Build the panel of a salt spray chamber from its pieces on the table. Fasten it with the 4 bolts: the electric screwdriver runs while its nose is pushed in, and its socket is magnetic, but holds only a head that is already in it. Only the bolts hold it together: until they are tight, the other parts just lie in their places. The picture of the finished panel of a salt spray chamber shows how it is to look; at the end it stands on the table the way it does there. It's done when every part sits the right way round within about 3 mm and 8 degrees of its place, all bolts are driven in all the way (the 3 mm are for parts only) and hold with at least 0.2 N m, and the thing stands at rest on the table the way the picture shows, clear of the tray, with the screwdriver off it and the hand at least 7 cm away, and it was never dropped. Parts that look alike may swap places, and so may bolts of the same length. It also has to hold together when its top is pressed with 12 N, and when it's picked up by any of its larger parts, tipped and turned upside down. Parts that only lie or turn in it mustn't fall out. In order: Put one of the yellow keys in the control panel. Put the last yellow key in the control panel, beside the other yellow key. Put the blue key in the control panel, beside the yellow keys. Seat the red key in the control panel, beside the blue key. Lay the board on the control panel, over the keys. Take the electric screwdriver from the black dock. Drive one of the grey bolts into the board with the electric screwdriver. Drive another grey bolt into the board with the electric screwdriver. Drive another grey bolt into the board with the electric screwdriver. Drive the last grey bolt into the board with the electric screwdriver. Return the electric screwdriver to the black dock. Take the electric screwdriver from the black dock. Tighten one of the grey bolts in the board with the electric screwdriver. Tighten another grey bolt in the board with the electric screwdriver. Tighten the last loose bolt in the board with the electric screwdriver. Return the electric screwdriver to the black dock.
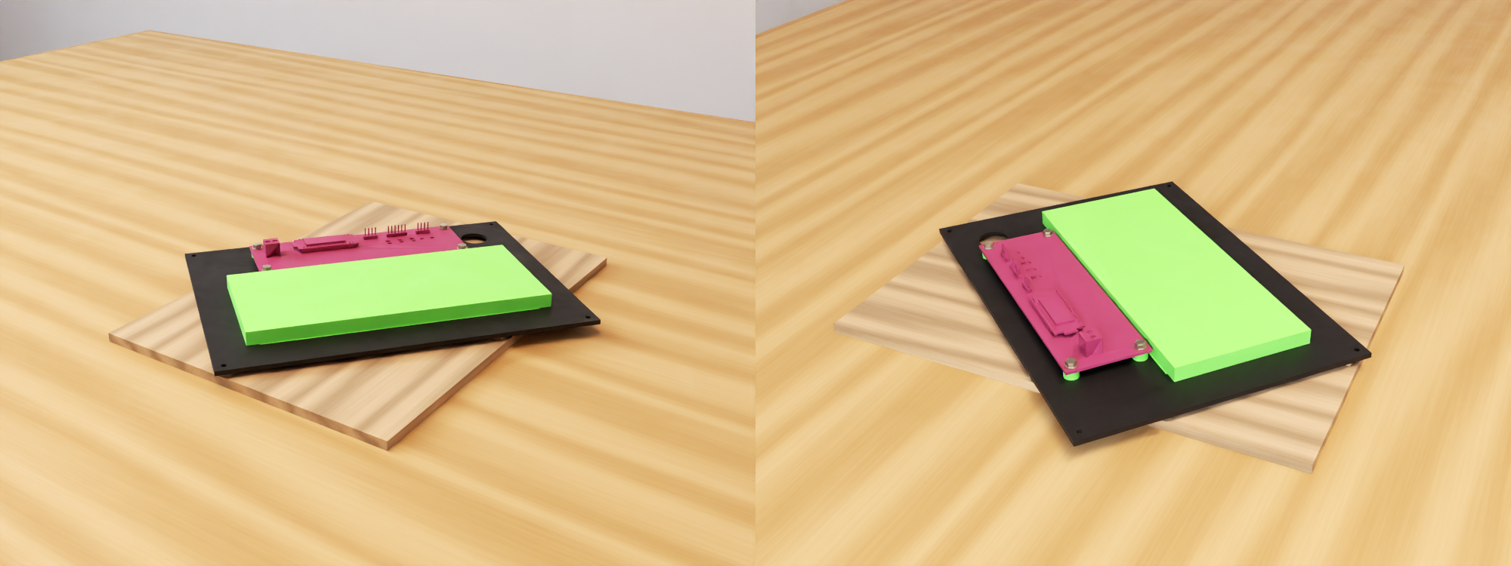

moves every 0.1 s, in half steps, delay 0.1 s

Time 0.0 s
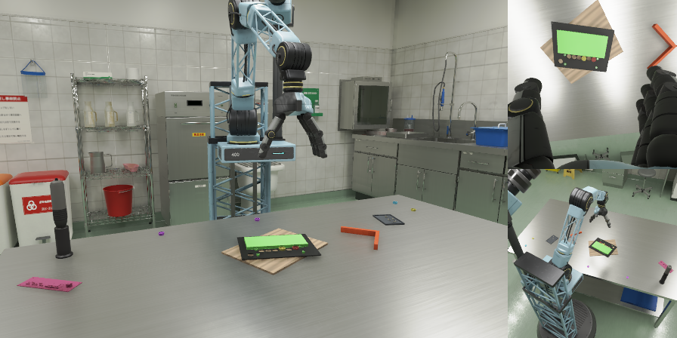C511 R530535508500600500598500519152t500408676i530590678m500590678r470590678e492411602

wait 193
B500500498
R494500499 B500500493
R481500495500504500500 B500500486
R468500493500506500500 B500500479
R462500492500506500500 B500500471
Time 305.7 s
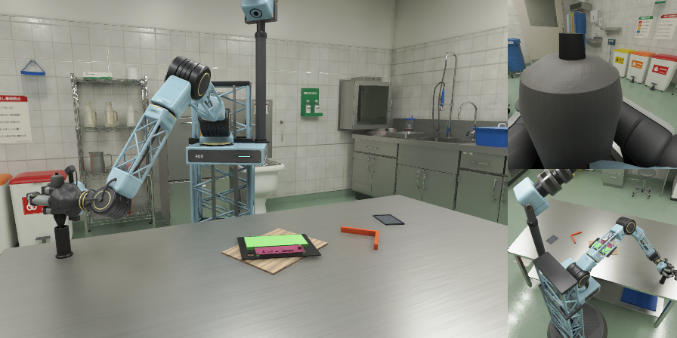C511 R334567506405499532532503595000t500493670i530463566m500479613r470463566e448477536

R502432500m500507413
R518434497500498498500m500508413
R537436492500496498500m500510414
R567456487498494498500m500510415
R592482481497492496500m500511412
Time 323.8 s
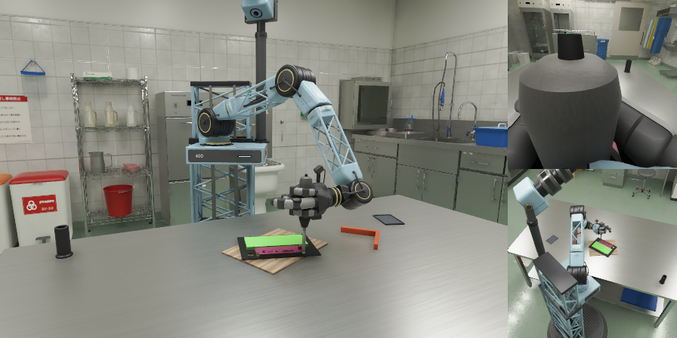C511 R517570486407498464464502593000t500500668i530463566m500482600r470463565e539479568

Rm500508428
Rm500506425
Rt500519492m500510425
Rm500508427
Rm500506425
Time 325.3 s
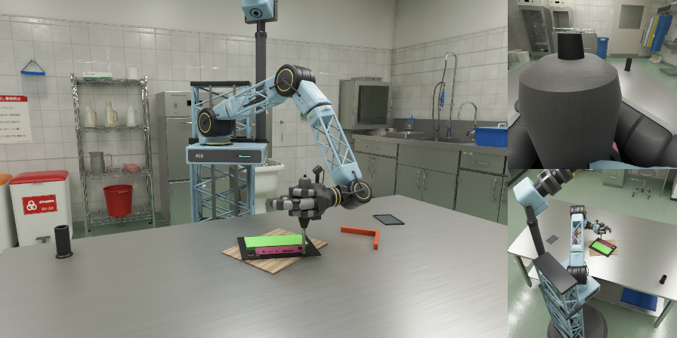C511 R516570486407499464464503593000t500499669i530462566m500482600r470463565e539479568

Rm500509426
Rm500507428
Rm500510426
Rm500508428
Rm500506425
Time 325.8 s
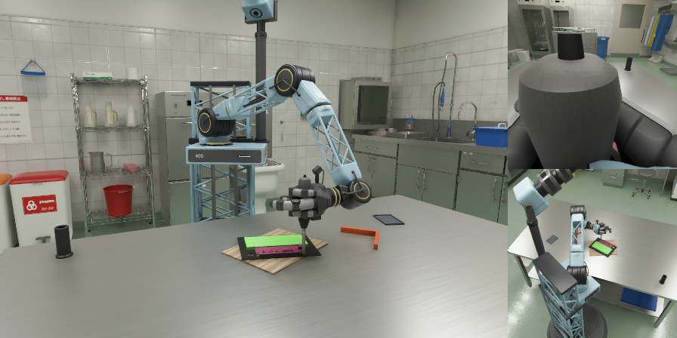C511 R516571486407500464464503593000t500499669i530462566m500482600r470463565e538479568

Rm500504427
Rm500509426
Rm500507428
Rm500510426
R500500502498500500500m500508428
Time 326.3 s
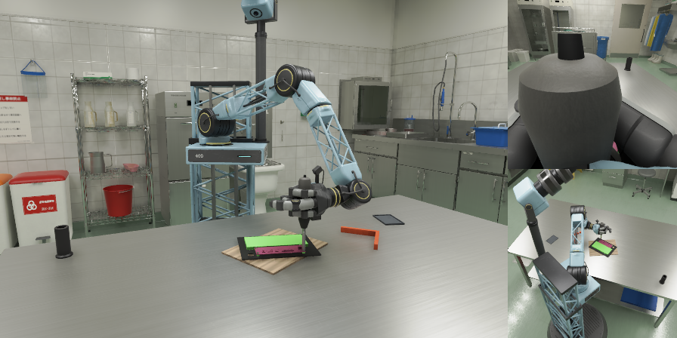C511 R516571486407500464464503593000t500499669i530462566m500482600r470463565e538479568

R498496502497500496500m500506425
R485504506496500486500m500504427
R469516509494500475500m500507428
R458524513492500465500m500506425
R454530514490500461500m500510425
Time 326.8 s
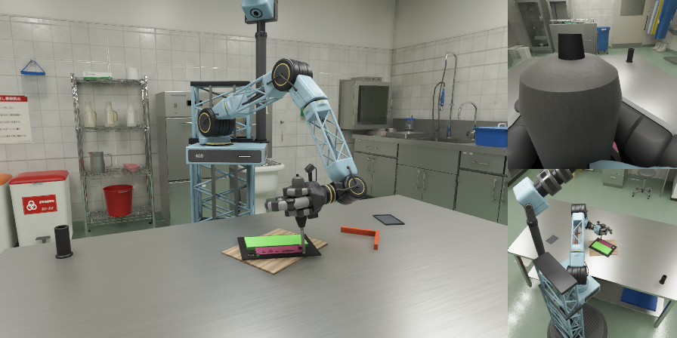C511 R513572487407507464464508593000t500499669i530462566m500482600r470463565e536474567

R455534511492500461500m500508427
R461536508492500465500m500506425e450450490
R472520504496500474500m500509427
R484500503498500486500m500508428
R488482504499500494500m500506425
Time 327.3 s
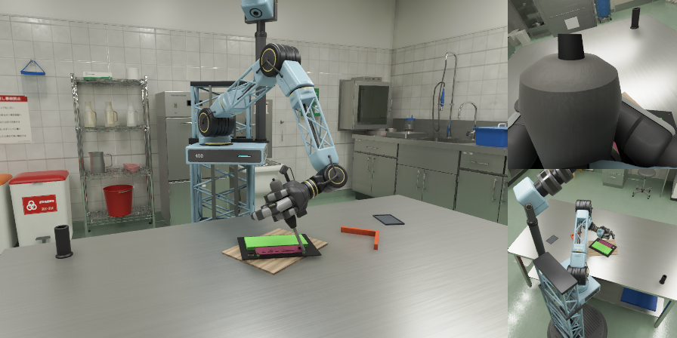C511 R502581489413532462469526592000t500499669i530462566m500482600r470463565e525461566

R488470504m500509427
R490476502m500508428
R496488501m500506425
Rm500509427
Rm500508428
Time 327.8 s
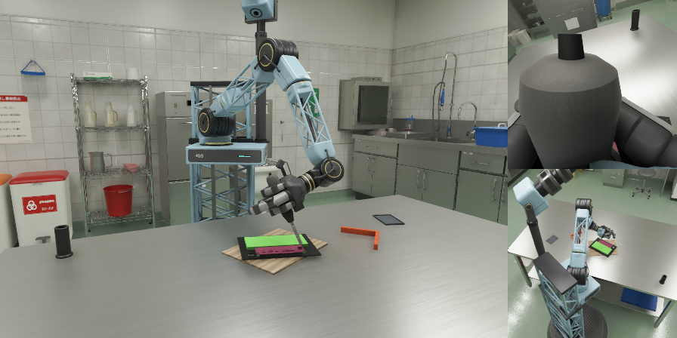C511 R500577490414533461469527591000t500499669i530462566m500482600r470463565e522457567

Rm500506425
Rm500509427
Rm500508428
Rm500506425
Rm500509427
Rm500508428
Rm500506425
Rm500505425
Rm500504427
Rm500507428
Rm500506425
Rm500504427
Rm500507428
Rm500506425
Rm500504427
Rm500507428
Rm500506425
Rm500504427
Rm500507428
Rm500506425
Rm500504427
Rm500507428
Rm500506425
Rm500504427
Rm500507428
Rm500506425
Rm500504427
hold
Rm500509426
Rm500506425
Rm500504427
Rm500509426
Rm500508426
Rm500507428
hold
Rm500510426
Rm500509427
Rm500508428
hold
Rm500506425
hold
Rm500504428
Rm500510426
Rm500508426
Rm500508427
Rm500507428
Rm500506425
Rm500505425
Rm500504427
hold
Rm500509426
Rm500508426
Rm500507428
hold
Rm500510426
Rm500509427
Rm500508428
Rm500507429
Rm500506425
hold
R507484503502500502500m500504428
R515468508504500510500m500510426
R535452515508500523500m500508426
R552446520510502539500m500508427
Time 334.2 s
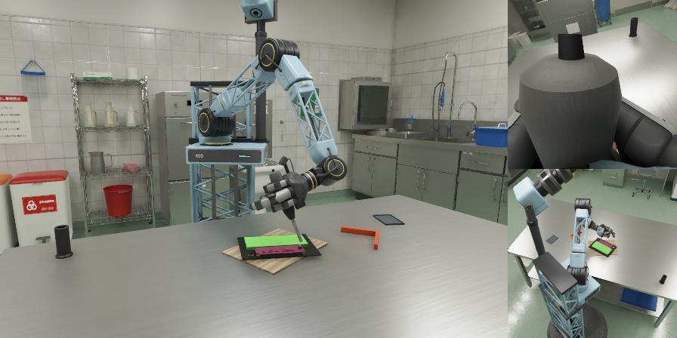C511 R502572491412528462468523592000t500499669i530462566m500482600r470463565e524456568

R561456525511502545500m500507428
R559474527511504545500m500506425
R539498518507504531500m500505425
R517518507503502516500m500504427
R502518502
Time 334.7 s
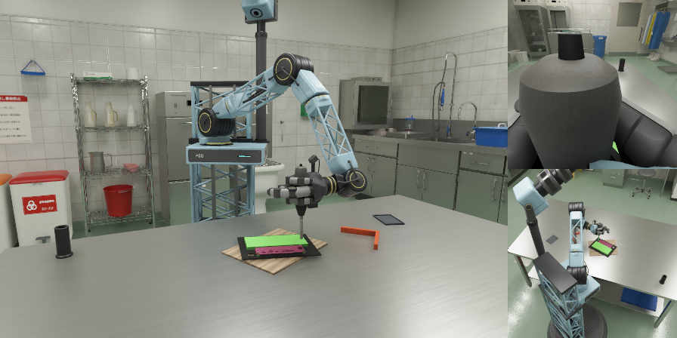C511 R515565496406500465465504594000t500499669i530462566m500482600r470463565e537469572

Rm500509426
Rm500508426
R500498500502500498500m500507428
hold
Rm500510426
Rm500509427
Rm500508428
Rm500507429
Rm500506426
hold
Rm500504428
Rm500510426
Rm500508426
Rm500508428
R498500502m500507428
R498504502m500506425
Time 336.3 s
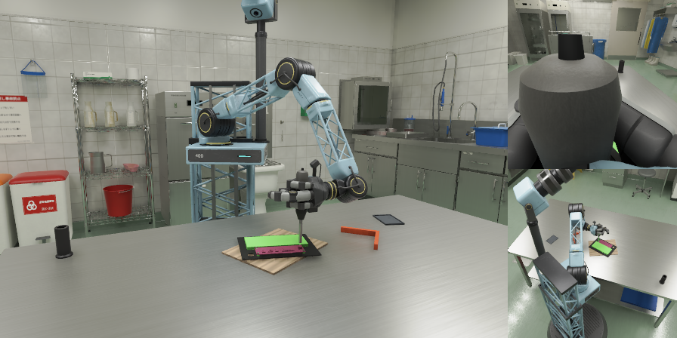C511 R515567497406498465465503594000t500499669i530462566m500482600r470463565e539473571

R500506500m500505425
R500506500m500504427
R498504500
R498502500m500509426
Rm500508426
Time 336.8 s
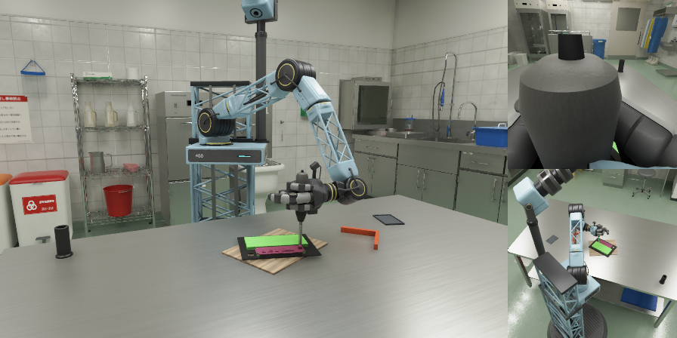C511 R515569497406498465465503594000t500499669i530462566m500482600r470463565e539474571

Rm500507428
hold
Rm500510426
Rm500509427
Rm500508428
Rm500507429
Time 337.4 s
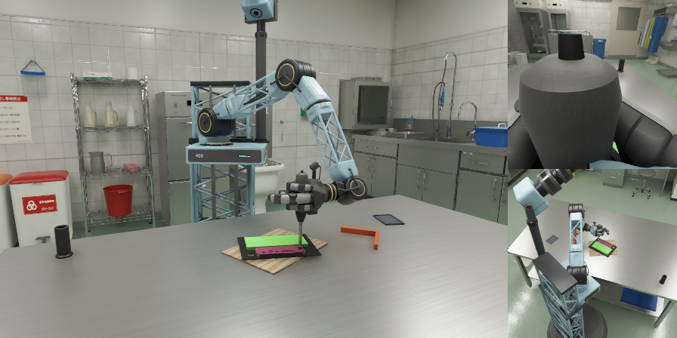C511 R515569497406498465465503594000t500499669i530462566m500482599r470463565e539474571

Rm500506426
hold
Rm500504428
Rm500510426
Rm500508426
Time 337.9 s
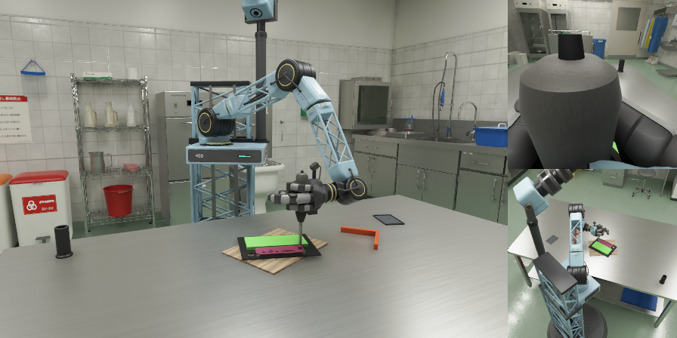C511 R515569497406498465465503594000t500499669i530462566m500482600r470463565e539474571

Rm500508428
Rm500507428
Rm500506425
R498502500m500505425
R498504500m500504427
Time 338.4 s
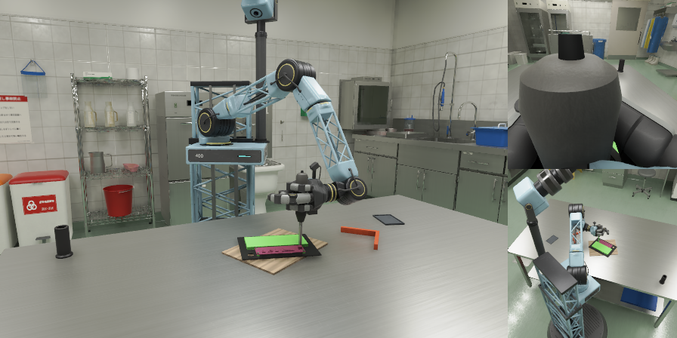C511 R515569497406498465465503594000t500499669i530462566m500482599r470463565e539474571

R496506499
R498508500m500509426
R498508500m500508426
R500508500m500507428
hold
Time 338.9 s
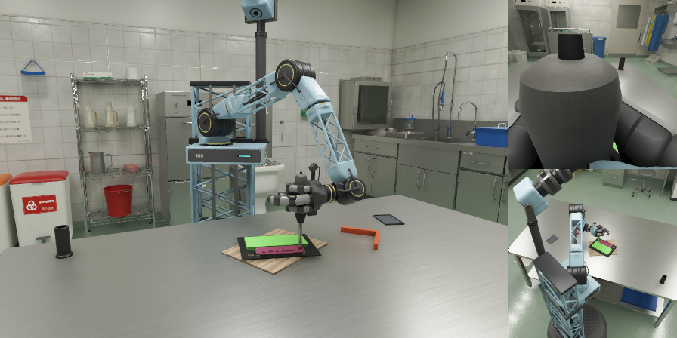C511 R515570496406500465465503594000t500499669i530462566m500482599r470463565e539474571

Rm500510427
Rm500509427
Rm500508428
Rm500507429
Rm500506426
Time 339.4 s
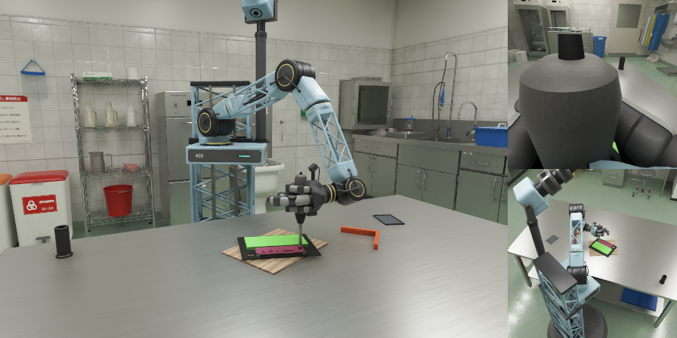C511 R515571496406500465465503594000t500499669i530462566m500482599r470463565e539474570

Rm500504427
Rm500507429
Rm500506426
R500504502
Rm500504428
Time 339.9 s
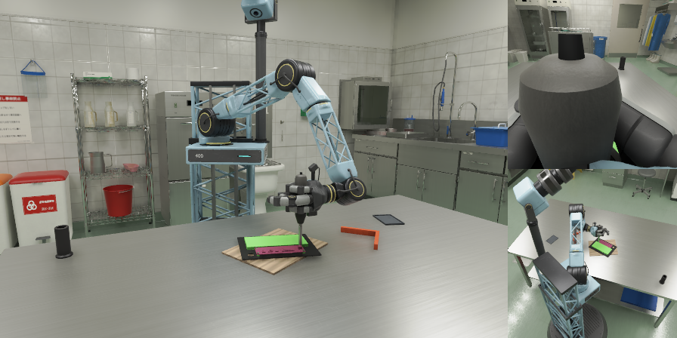C511 R515571496406500465465503593000t500499669i530462566m500482599r470463565e539474571

Rm500510426
Rm500508426
Rm500508428
Rm500507429
R502500500m500506425
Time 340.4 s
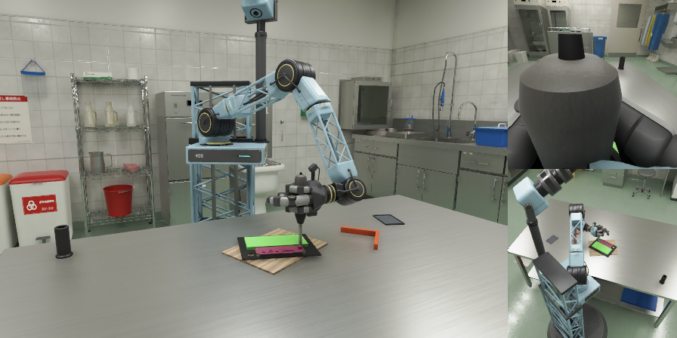C511 R515571496406500465465503594000t500499669i530462566m500482599r470463565e539474570

R502494500500500500500m500509427
R491500497503500491500m500508428
R473514494507500479500m500507429
R460524488511500468500m500506426
R453532485514500463500m500504427
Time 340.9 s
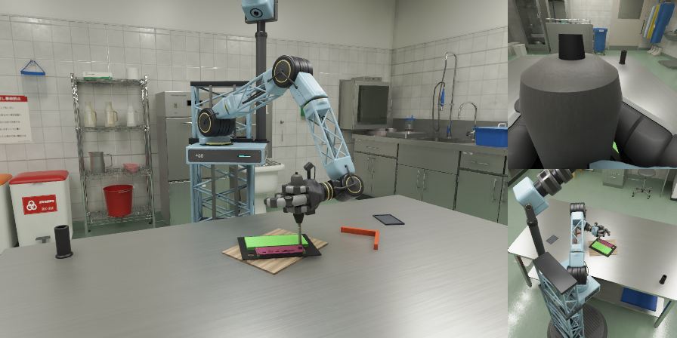C511 R511573495407510465465504594000t500499669i530462566m500482599r470462565e536471570

R455536485514500463500m500507429
R459538486514500463500m500506426
R468526491511500470500
R481506495507500483500m500505428
R491486495m500509426
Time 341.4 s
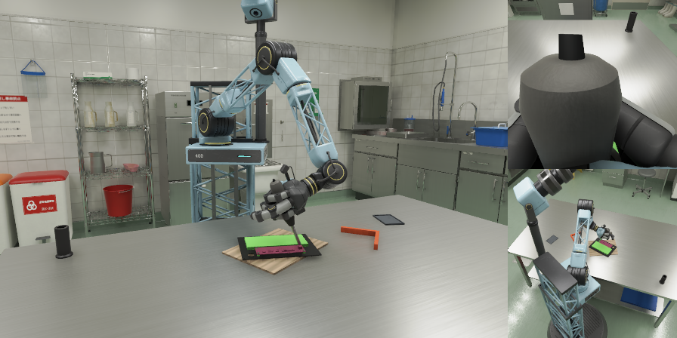C511 R501582492414539468467503594000t500499669i530462566m500482599r470463565e521459564

R491472495501500496500m500508426
R489474496m500507428
Rm500510426
Rm500508427
R500498500m500507428
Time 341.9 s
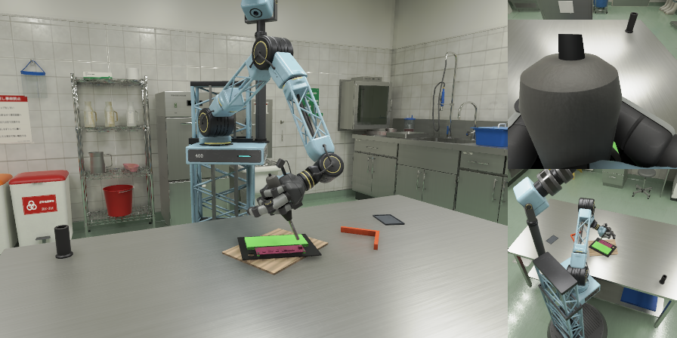C511 R500578491414540468467503594000t500499669i530462566m500482599r470463565e518455565

Rm500504428
Rm500509426
Rm500506426
Rm500505428
Rm500510426
Rm500508427
Rm500508428
Rm500507428
Rm500510426
Rm500508427
Rm500506426
Rm500505428
Rm500507429
Rm500506426
hold
Rm500505428
Rm500509426
Rm500506426
Rm500505428
Rm500507429
Rm500506426
R500496500m500504427
R493484497498500502500m500508429
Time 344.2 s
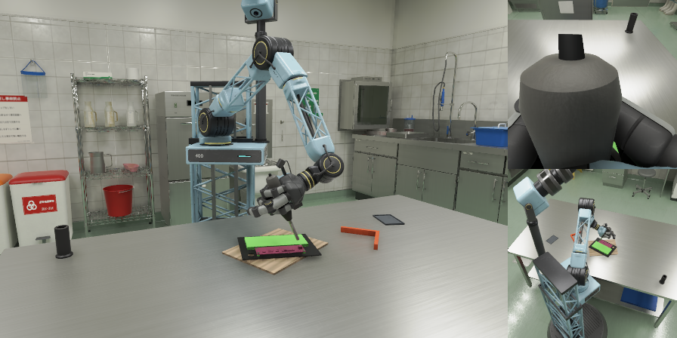C511 R499578491414540468467503594000t500499669i530462566m500482599r470463565e518455565

R485470492497500509500m500506425
R465454483493500521500m500505425
R443446473487500534500m500509427e512516496
R432452468485498543500m500508428
R434466470483498543500m500508429
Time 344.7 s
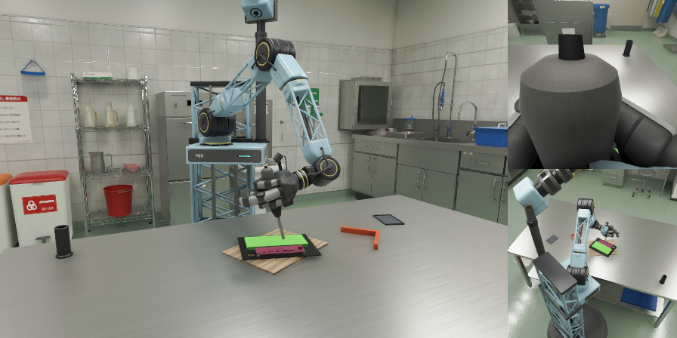C511 R490567486408520466466503594000t500499669i530462566m500482599r470463565e520456565

R456490479487498532500m500506426
R478514489493498517500m500509427
R493518497t500517493m500504427
Rm500504428
R500498500m500510426
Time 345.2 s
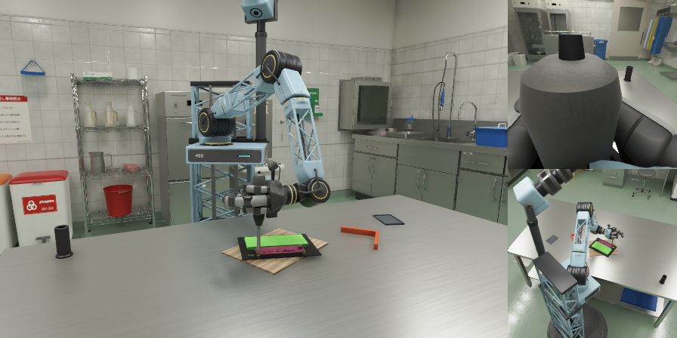C511 R482567482407498465464503593000t500499669i530462566m500482599r470463565e525468562

Rm500508427
Rm500507428
Rm500504428
Rm500509426
Rm500506426
Rm500504427
Rt500518492m500508429
Rm500506425
Rm500505426
Rm500509427
Rm500508429
R500500500m500506425
R500504500t500518491m500509427
R498508500m500508428
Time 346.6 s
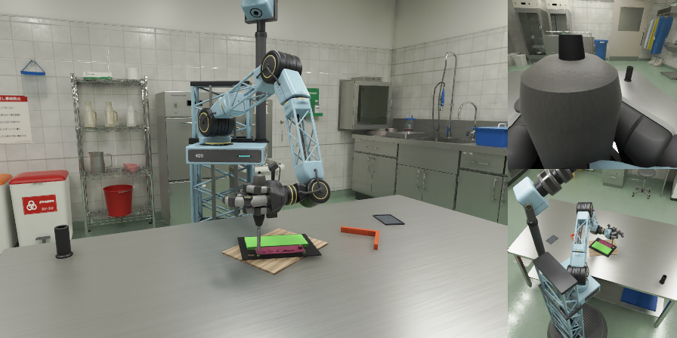C511 R482567482407498464464503593000t500499669i530462566m500482599r470463565e525469562

R498508500m500507429
R498506500m500510426
R500504500m500508427
Rm500506426
Rt500517493m500507428
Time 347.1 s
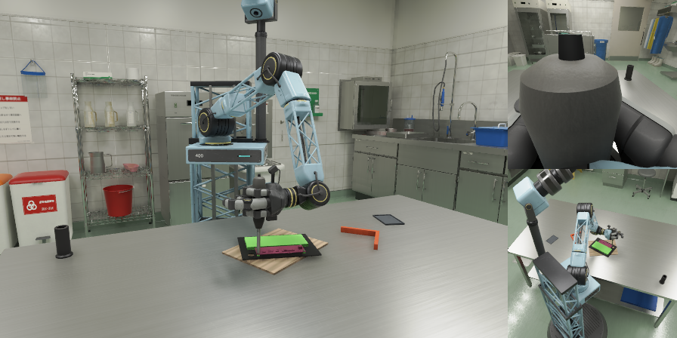C511 R482569482407498464464503593000t500500668i530462566m500482599r470463565e526470561

R500500500m500507429
Rm500506425
Rm500509427
Rm500508428
Rm500507429
Rm500510426
Rm500505425
Rm500505426
Rm500509427
Rm500508429
Rm500506425
Rm500510426
hold
R500502500m500507428
R498506500m500513423
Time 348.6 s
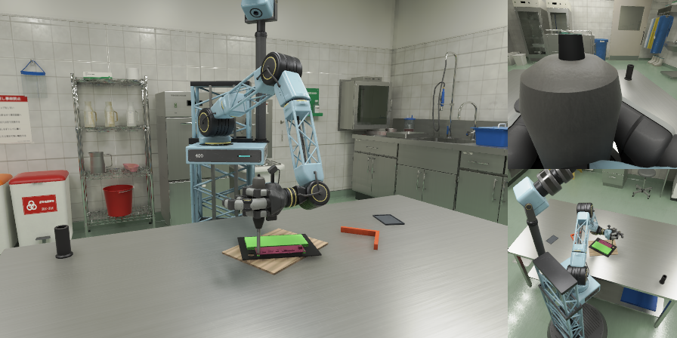C511 R482569482407498464464503593000t500499668i530462566m500482599r470463565e525470561

R498508500m500512420
R498508500m500507424
R498508500m500512425
R498508500m500509428
Rm500507429
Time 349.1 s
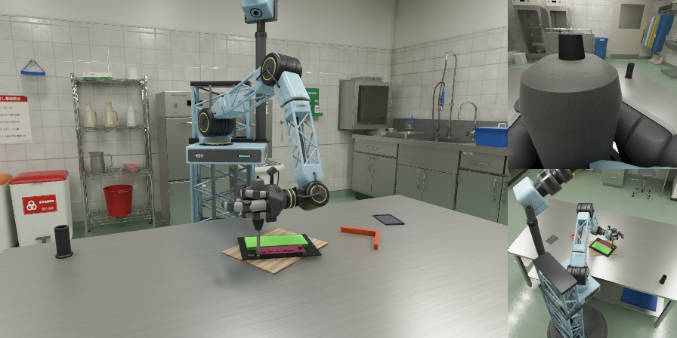C511 R482570482407499464464503593000t500499668i530462566m500482599r470463565e525471560

Rm500511420
R500504500t500517493m500521418
Rm500517420
Rm500508424
R500504498m500515422
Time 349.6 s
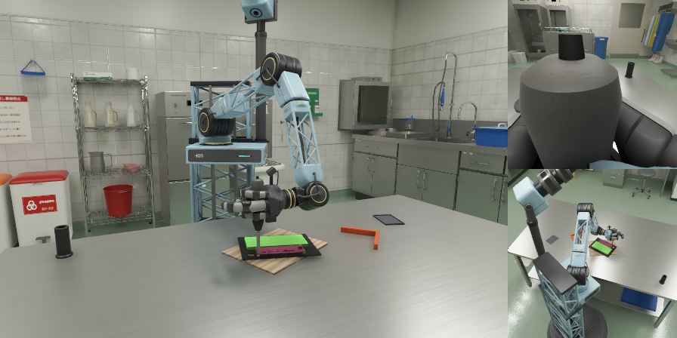C511 R481571482407500464464503593000t500499669i530462566m500482599r470463565e525471560

Rm500519416
R500504500m500509423
Rm500519421
Rm500517420
Rt500518492m500514422
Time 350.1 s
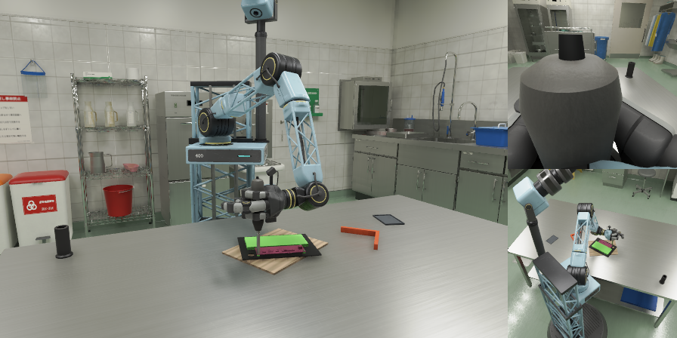C511 R481571482407500464464503593000t500499669i530462565m500482599r470463565e525471560

Rm500520419
Rm500522416
Rm500521418
Rm500522419
Rm500525422
hold
R500500500m500524421
R502496500500500500500m500527425
R493500497503500493500t500518491m500528425
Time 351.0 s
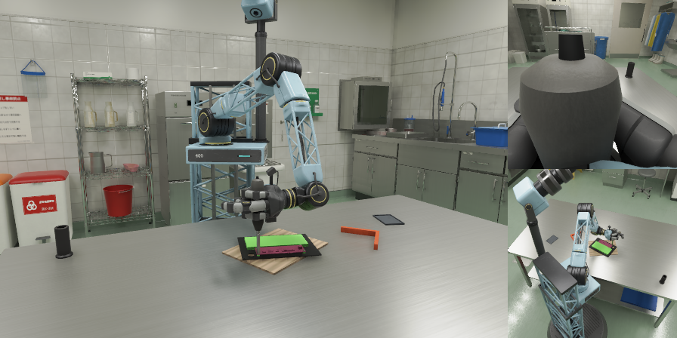C511 R481571482407500464464503593000t500499669i530462565m500482599r470463565e525471560

R478512489507500483500m500526424
R465524485511500470500
R459532484512500464500
R457536485512500462500
R459538486512500464500
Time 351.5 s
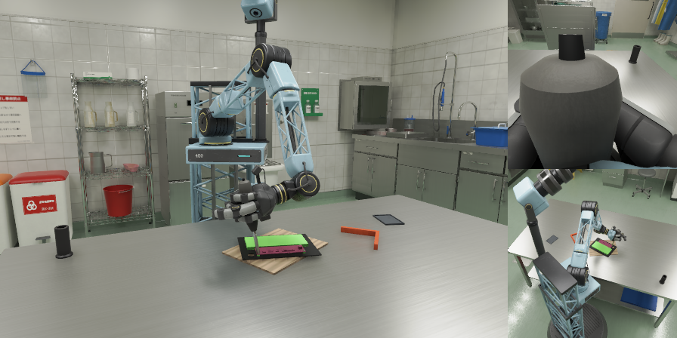C511 R474576479409522465464503593000t500500668i530462565m500482599r470463565e516463558

R466530489511500468500t500517493
R479510493507502479500
R487490496
R491474495501500496500e477474506
R489474498
